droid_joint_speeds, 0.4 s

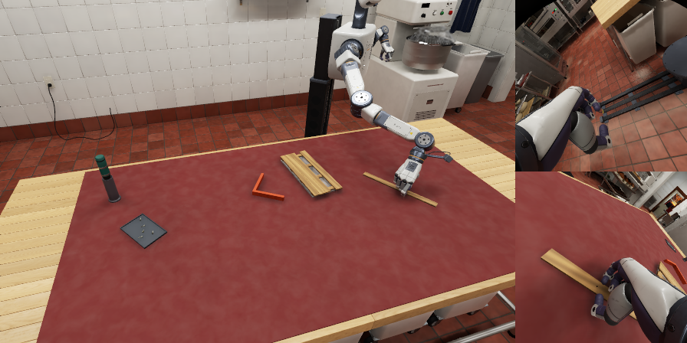R joints 49 53 -41 44 26 -80 90, 530 -709 -4, 0 0 -100, -20 -98 0, 10, tips 18 29 106, 18 64 108, 7 44 67, -10 40 60, -21 40 54. L joints -47 53 82 62 92 -106 -93, 117 733 91, -1 0 -100, -82 58 0, 17, tips 17 -24 106, 17 -70 108, 6 -43 74, -10 -40 66, -21 -39 59. Torso joints 630. Base. Camera 498 -1867 833, -41 69 -59, 86 50 0

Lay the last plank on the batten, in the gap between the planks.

[0.03, 0.07, 0.03, 0.13, 0.01, -0.12, -0.03, 1.00, 0.000, 0.000, 0.000, 0.000, 0.000, 0.000, 0.000, 0.003, -0.008, 0.000, 0.001, -0.002, -0.002, 0.002, -0.006, 0.00, 0.00, 0.00, 0.00, 0.00, 0.00, 0.00, 0.82, 0.000, 0.000, 0.000, 0.000, 0.000, 0.000, 0.000, 0.000, 0.000, 0.000, 0.000, 0.000, 0.000, 0.000, 0.000, 0.000, 0.000, 0.000, 0.000]
